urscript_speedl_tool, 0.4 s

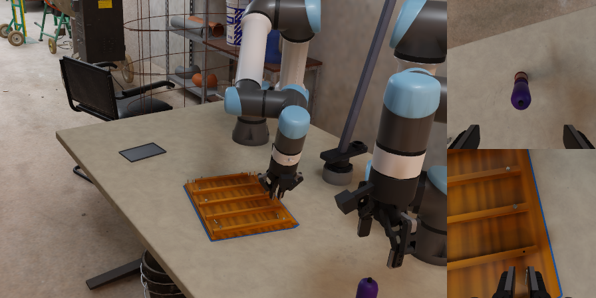R 181 699 1205, -5 94 33, 99 0 13, 14. L 287 493 683, -1 100 0, -30 0 95, 84. Camera 1547, 2 43 90, 100 -4 0

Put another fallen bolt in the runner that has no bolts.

speedl(in_tool([-0.085, 0.006, -0.026, -0.05, -0.60, 0.22]), a=5) # right
rq_move(215) # right
speedl(in_tool([0.000, 0.000, 0.000, 0.00, 0.00, 0.00]), a=5) # left
rq_move(3) # left
